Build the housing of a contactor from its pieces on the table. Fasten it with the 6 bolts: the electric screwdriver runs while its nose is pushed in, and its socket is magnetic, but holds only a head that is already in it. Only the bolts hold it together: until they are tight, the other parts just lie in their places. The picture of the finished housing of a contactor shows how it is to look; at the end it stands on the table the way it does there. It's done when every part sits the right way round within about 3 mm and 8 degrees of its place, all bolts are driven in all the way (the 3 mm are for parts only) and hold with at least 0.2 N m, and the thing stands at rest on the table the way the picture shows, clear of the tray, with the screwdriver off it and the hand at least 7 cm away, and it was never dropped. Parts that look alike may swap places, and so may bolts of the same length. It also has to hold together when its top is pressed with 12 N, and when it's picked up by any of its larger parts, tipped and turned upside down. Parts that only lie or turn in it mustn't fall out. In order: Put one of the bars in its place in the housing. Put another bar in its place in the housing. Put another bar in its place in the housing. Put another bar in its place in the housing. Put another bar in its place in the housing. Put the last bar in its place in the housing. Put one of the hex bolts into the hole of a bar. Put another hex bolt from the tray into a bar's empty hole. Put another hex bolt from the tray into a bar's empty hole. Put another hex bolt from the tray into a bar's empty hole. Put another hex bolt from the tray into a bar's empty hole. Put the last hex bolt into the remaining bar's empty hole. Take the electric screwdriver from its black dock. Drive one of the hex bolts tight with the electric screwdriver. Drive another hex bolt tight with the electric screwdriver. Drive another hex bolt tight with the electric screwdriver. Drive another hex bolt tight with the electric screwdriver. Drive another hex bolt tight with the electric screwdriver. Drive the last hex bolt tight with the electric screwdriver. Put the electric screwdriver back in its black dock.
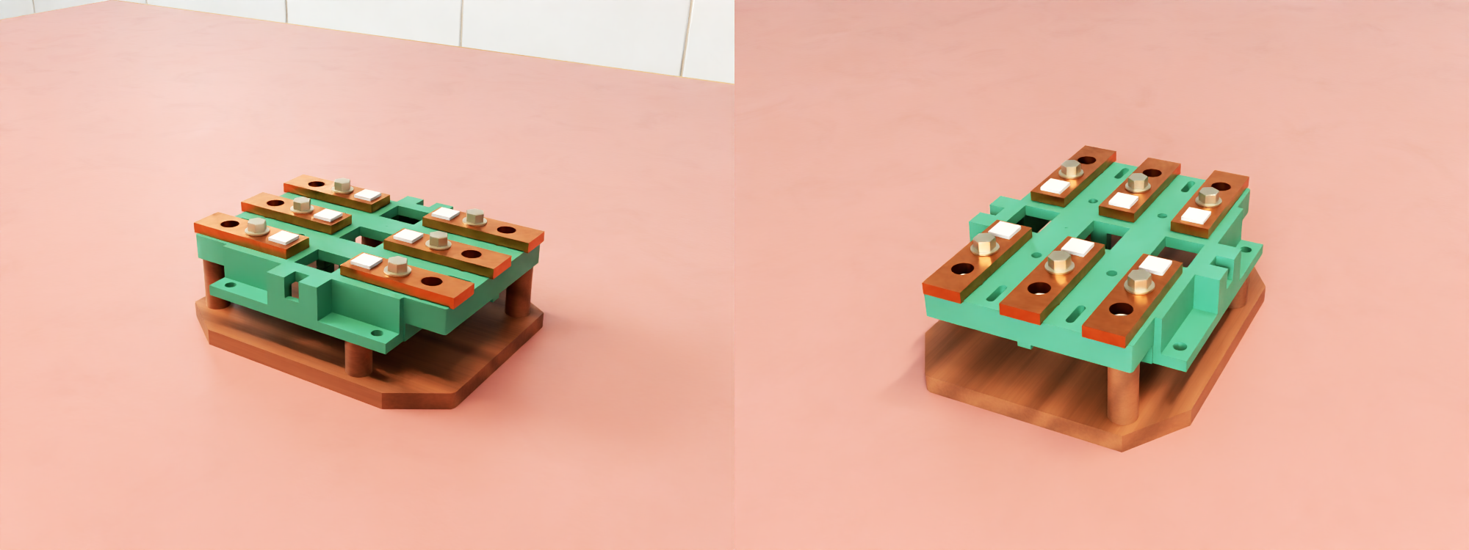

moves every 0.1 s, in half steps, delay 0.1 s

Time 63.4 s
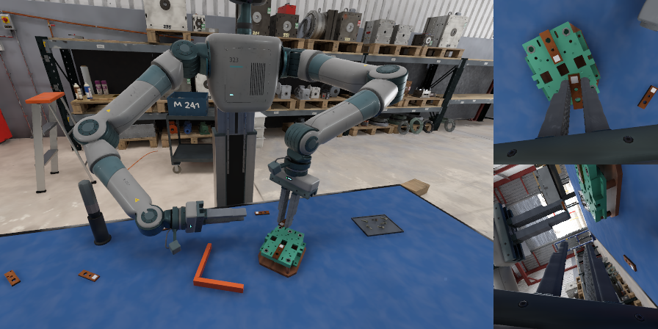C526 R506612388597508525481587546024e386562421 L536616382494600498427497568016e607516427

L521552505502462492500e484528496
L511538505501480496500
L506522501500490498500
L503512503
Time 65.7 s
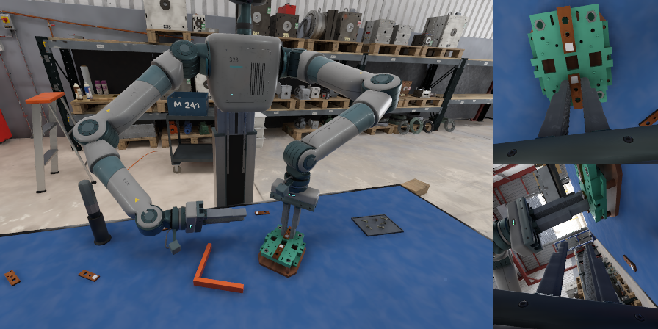C526 R506612388597508525481587546024e386562421 L540627383499600499413500549016e605523426

L497498503
L498498501
L500498500
L502500500
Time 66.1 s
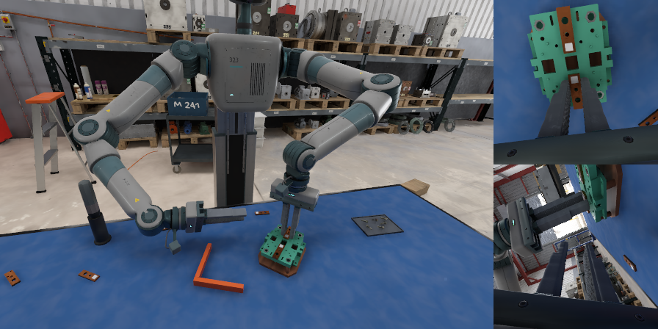C526 R506612388597508525481587546024e386562421 L540627383499600499413500549016e605523426

L502502500
L501504502
hold
hold
hold
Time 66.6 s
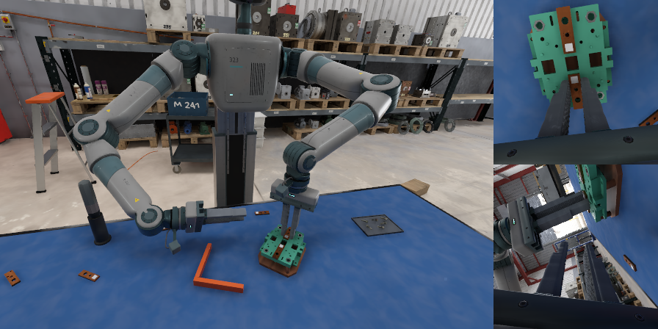C526 R506612388597508525481587546024e386562421 L540627383499600499413500549016e605523426

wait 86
L501502502498500500515
L501502502498500500506
hold
hold
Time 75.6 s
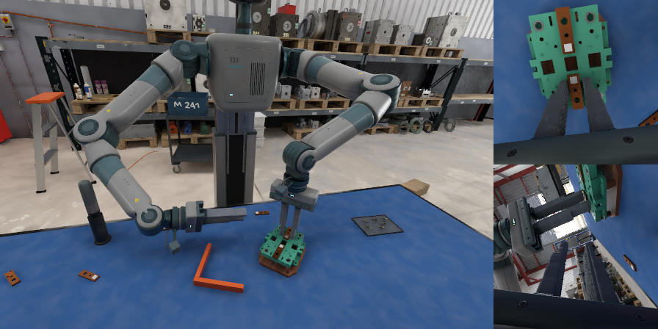C526 R506612388597508525481587546024e386562421 L539627383499600499413500549022e604523426

hold
R504500507495496503500 L501496502
R507502514488492507504 L501488502501500502500
R514506528475482517500 L505474505504494507500
R521510542463472524503 L508458508508488516500
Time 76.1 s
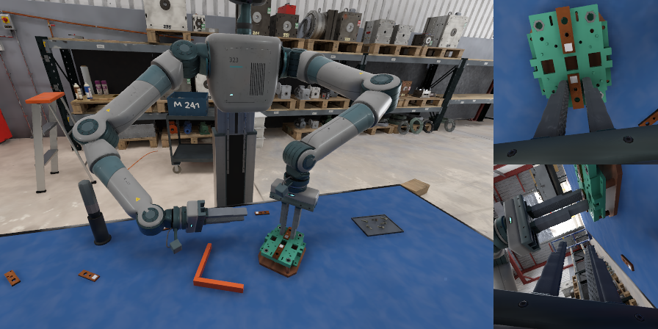C526 R506612389596511527478588542028e386562420 L539627383499600499413499549022e605523426

R527512556452460529500 L519448517517478531500
R529514565445450532507 L529444526526470544500
R528514569439444532500 L545450536536462554500
R528512569437440530507 L556458540543458558504
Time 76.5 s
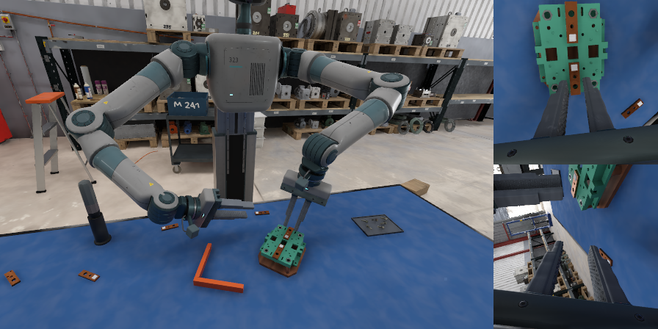C526 R511615398585534541458590511038e389554413 L542619385482598508409480537022e614522431

R525512566438436526500 L563468546549458559500
R524512561437434522506 L566472549553458560497
R523512559438434520500 L572476553558462557500
R522512555436434519506e596422435 L575478553560464556500
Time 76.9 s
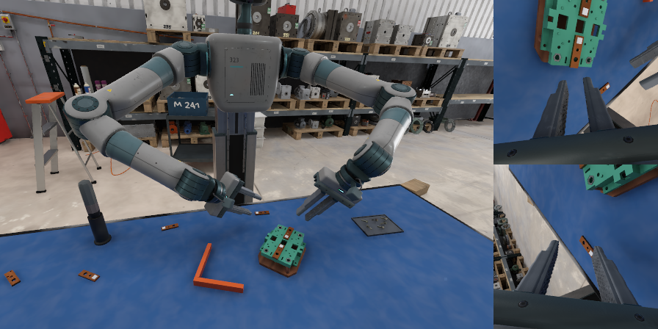C526 R515617409562561550451579464051e398542402 L552614392448582525417445506023e629530444

R519514550436434517500 L574478549561468552500
R518516546436434517503 L571478546560474550500
R516518543438434518500 L563480538554480542500
R515518541438434520500 L550484531543486533500
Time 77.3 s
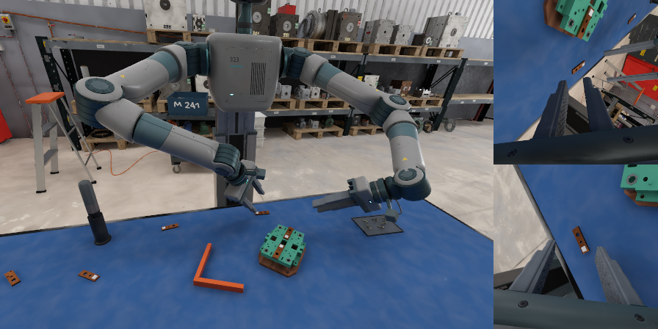C526 R518620417537583542465555424060e413530392 L564610399423553536437428471023e633541453

R514522534439434520500 L534488521532492522500
R513528530439434522500e658452477 L521490515521496513500
R509536521445438524500 L510494509511498507500
R507540512451442523500
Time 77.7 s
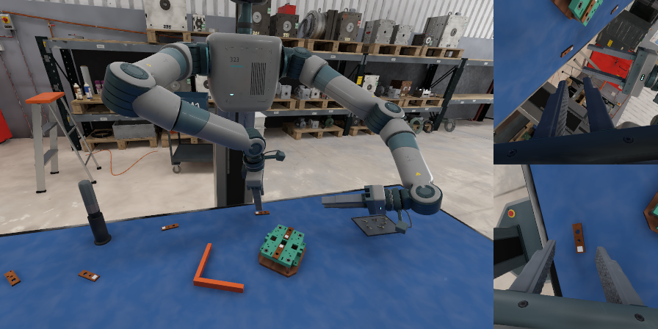C526 R521624422515597521493522403060e435521386 L571609402415535539449427455023e631547453

R503544505462456520500
R501542502474468514500
R500532502484482508500
R498522501
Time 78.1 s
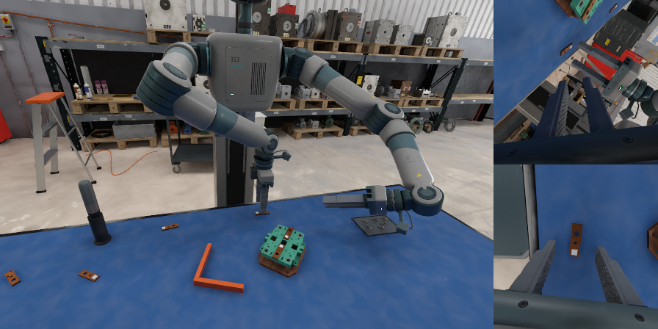C526 R522631423501600503516503401060e455520387 L571609403415534539449427454023e630548453

R500512502
hold
hold
hold
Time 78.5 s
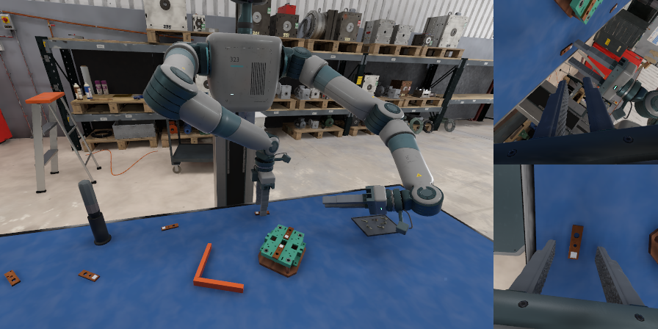C526 R522634423500600500519500402060e459522387 L571609403415534540449427454023e630548453

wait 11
R498498501500500500494
R496500501
R496504501500500500488
R496508501
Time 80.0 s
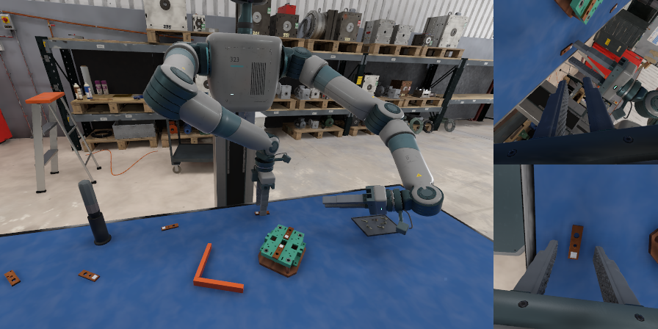C526 R522634423500600501519501402042e459522387 L571609403415534540449427454023e630548453

R496512501500500500488
R495512503
R495512503502500500497
R497512503
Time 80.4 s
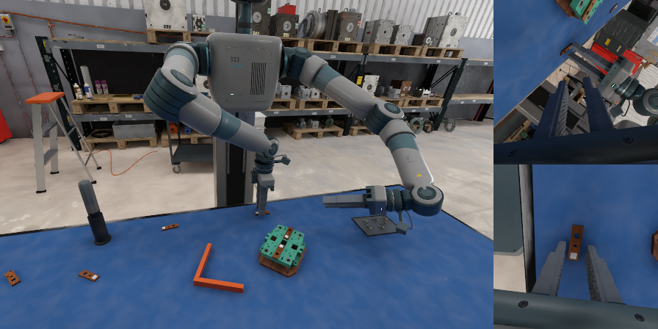C526 R521636423500600501519501402027e458523387 L571609403415534540449427454023e630548453

R497514503e504506501
R497514503
R498514501
R498510501
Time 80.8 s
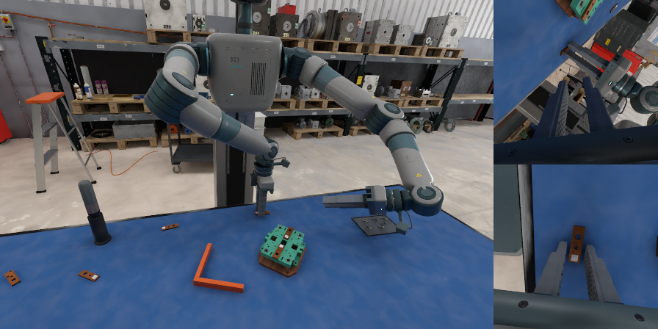C526 R521638423499600501519502402027e459524388 L571609403415534540449427454023e630548453

R498508501
R498498501
hold
hold
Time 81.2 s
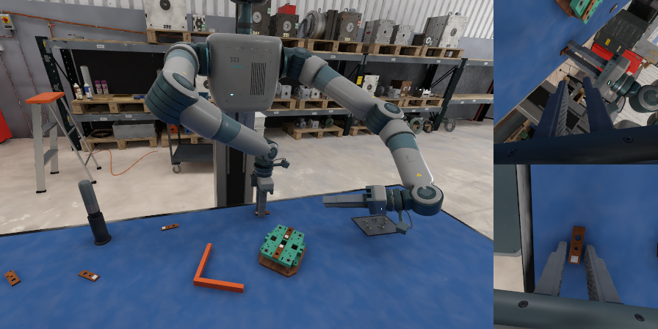C526 R521639423500600501519501402027e459525388 L571609403415534540449427454023e630548453

hold
hold
hold
R498498501500500500482
hold
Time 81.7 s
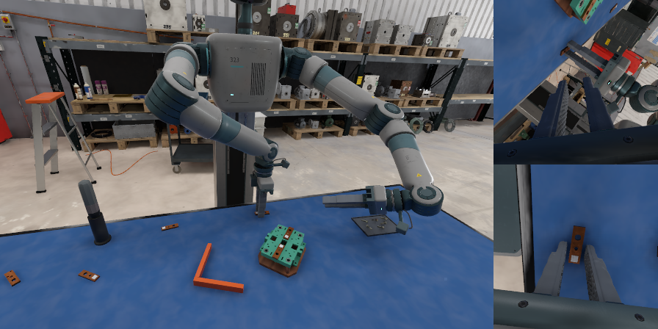C526 R521639423499600501519502402026e459525388 L571609403415534540449427454023e631548453

hold
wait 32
R498494501
R498488501
R502472499497504495500
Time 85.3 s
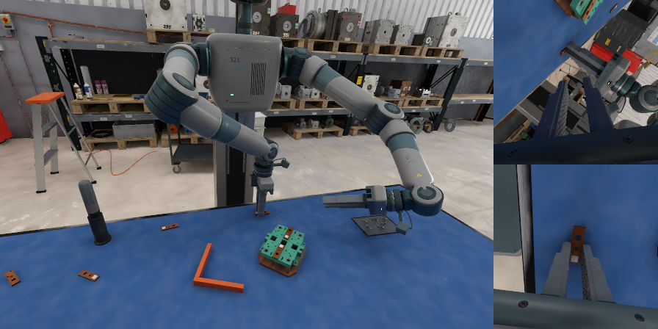C526 R521638423499600502519502402016e459525388 L571609403415534540449427454023e631548453

R507454496496510493500
R520434484494518484500
R534418471493526478500
R551410453491534469500e453462491
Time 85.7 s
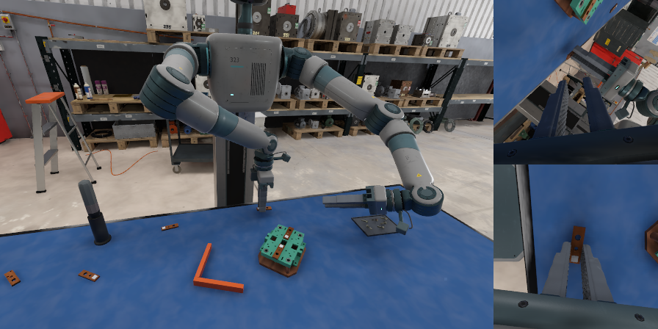C526 R523631422505600499512498401016e457522387 L571609403415534540449427454023e631548453

R565408438490538465500
R578414426491542461500
R587422420493542459500
R593428416496542458500e467510500
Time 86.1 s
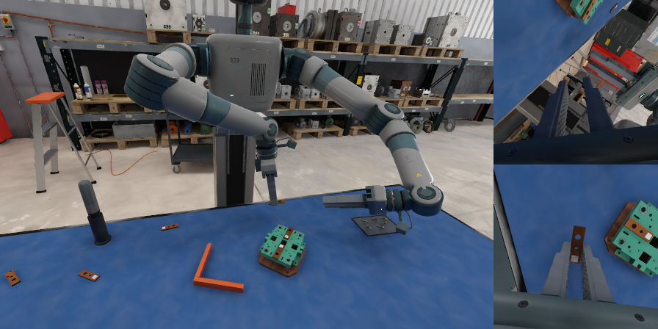C526 R534617412522597491490493401016e449516386 L571609403415534540449427454023e631548454

R595432414496540456500
R590436417498538456500e479522503
R585442422500534459500
R571450435500528465500
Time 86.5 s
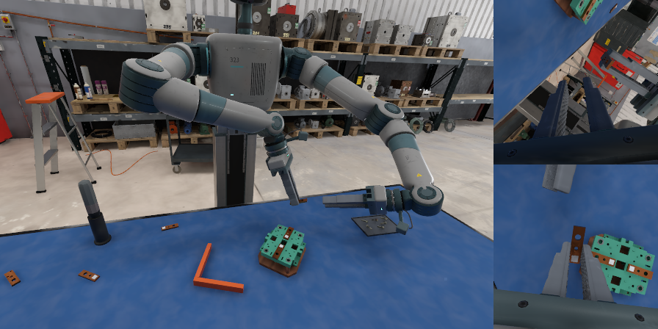C526 R549606398541590483467497406016e445518386 L571609403415534540449427454023e631548453

R558458448501522471500
R540468464501516480500
R524478479499510485500
R513486489500506492500
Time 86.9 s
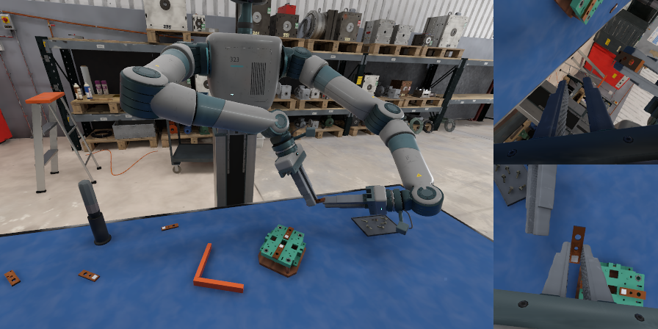C526 R559600389552583478456504410016e444522386 L571609403415534540449427454023e630548453

hold
hold
hold
hold
hold
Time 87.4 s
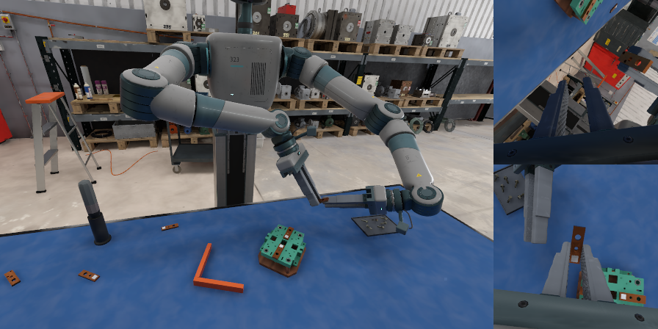C526 R560599388553582477454505411016e443523386 L571609403415534540449427454023e630548453

hold
hold
hold
hold
hold
R498496501
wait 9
R493500502498496501500
R489504502494490507500e505482497
R479512501490474516500
R467520500485458527500
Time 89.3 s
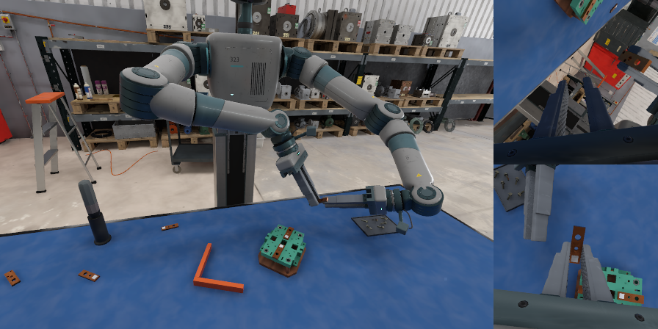C526 R559599388552582478457503410016e443522386 L571609403415534540449427454023e630548453

R455528499481442536500
R444532501479430542500e532416495
R438534499478424546500 Le493504494
R436534499481420545500
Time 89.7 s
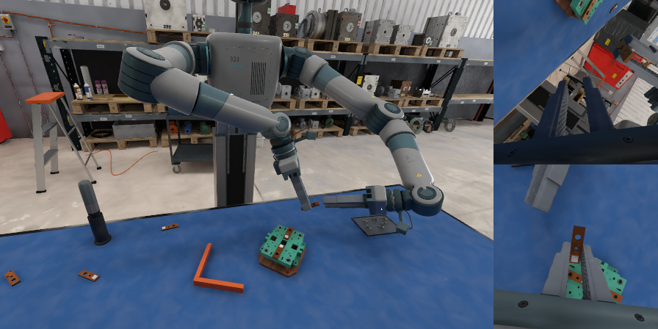C526 R552604388542589484489487401016e446513385 L571609403415534540449427454023e630547453

R436536499485418544500
R437534497490416543500
R441536498494412542500
R445538499496412540500
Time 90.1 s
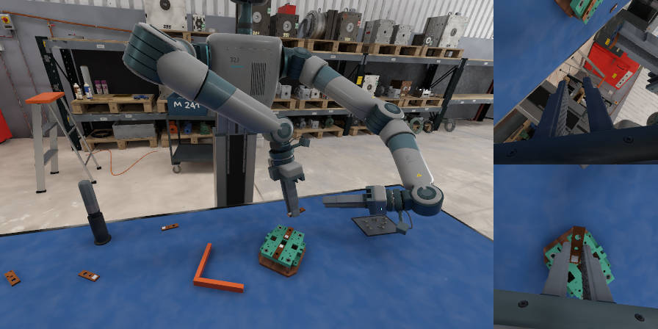C526 R543611388525597491538482409016e452502385 L571609403415534540449427454023e631548454

R451542498499414537500e546504505
R457548500502418533500
R469550501504432526500
R477550503503448519500
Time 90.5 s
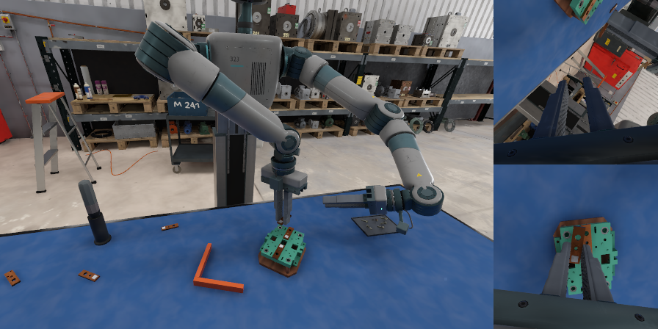C526 R535618387507600498577494437016e459501386 L571609403415534539449427454023e630547453

R487540501503468511500
R493530502
R496516501500494502500
hold
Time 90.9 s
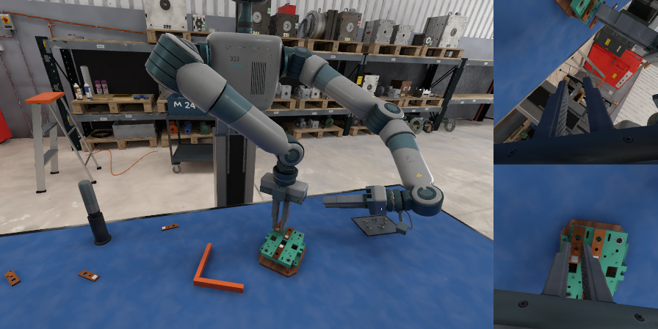C526 R533625387500600501588501452016e463506387 L571609403415534540449427454023e630547453

hold
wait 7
R498500501
R496504501
R496508499500500502500
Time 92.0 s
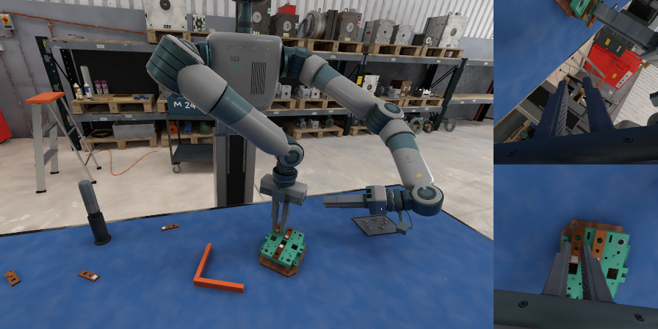C526 R533625387500600501588500452016e463507387 L571609403415534540449427454023e630547453

R496508499
R498506500
R498502500
R500500498
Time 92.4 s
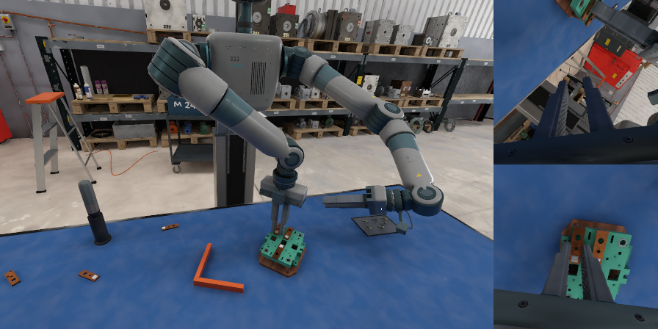C526 R533627387499600501588501452016e464508387 L571609403415534540449427454023e630547453

R500498500
R501498502
R499498504
R497498505
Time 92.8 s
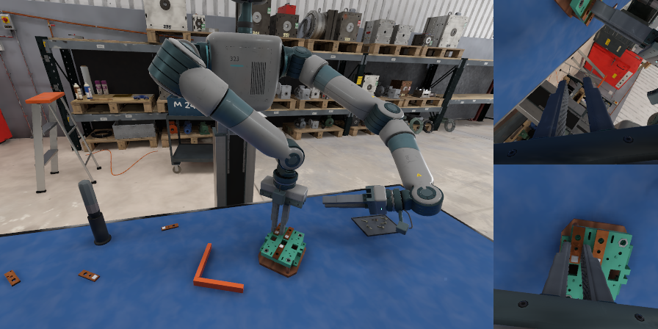C526 R533627387499600501588502452016e464508387 L571609403415534540449427454023e630547453

R495498503
R494498501
R496500499
R499500498
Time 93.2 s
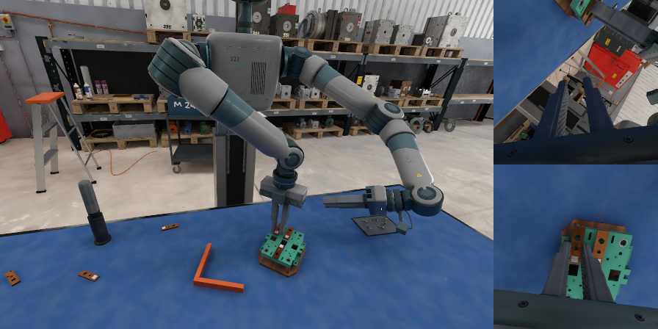C526 R533627387499600500588501452016e464508387 L571609403415534540449427454023e630547453

R498502500
R498504501
hold
hold
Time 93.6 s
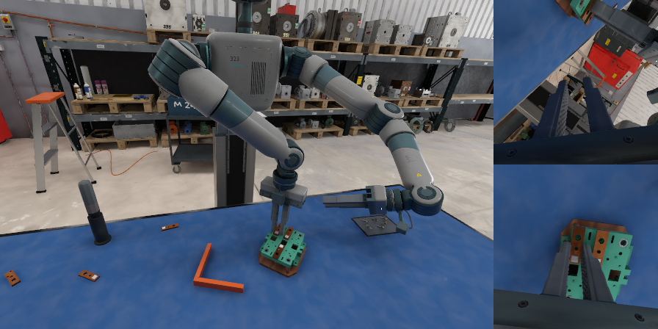C526 R533627387499600501588501452016e464509387 L571609403415534540449427454023e630547453

hold
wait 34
R498504501500500500515
R498504501500500500506
hold
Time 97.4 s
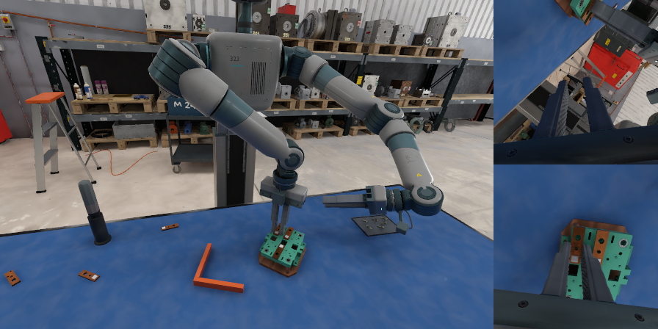C526 R533627387499600501588501452021e464509387 L571609403415534540449427454023e630547453

hold
hold
R497498503
R497492503
R491476504500502500500
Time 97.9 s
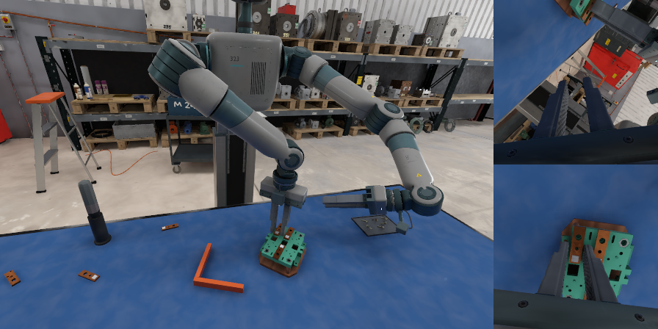C526 R533627387499600501588501452022e464509387 L571609403415534540449427454023e630547453

R482458506500506500500
R461444509500510500500e464452495
R435440513500514500507 Le495506495
R407446516500518500500e411452493
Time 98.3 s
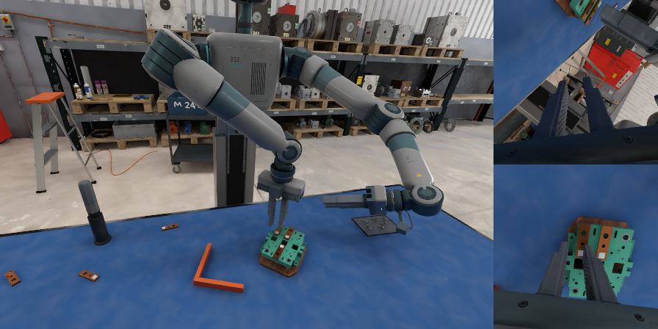C526 R529621388499600500586501449022e461504386 L571609403415534540449427454023e630548453

R385454517500522500512e378478493
R370468520500524500500 Le489500493
R364478518500526500507e357502502
R361486520500526500500
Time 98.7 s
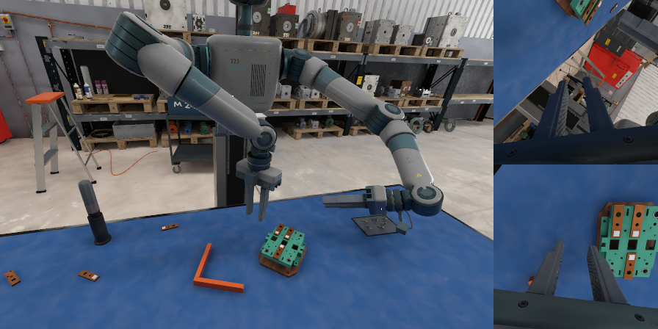C526 R511614390499600500579500439043e444498385 L571609403415534540449427454023e631548454

R360496524502524500506e345530518
R361500522502524500500e347536528 Le491504494
R363506522502524500507
R365510521500526500500e353540546
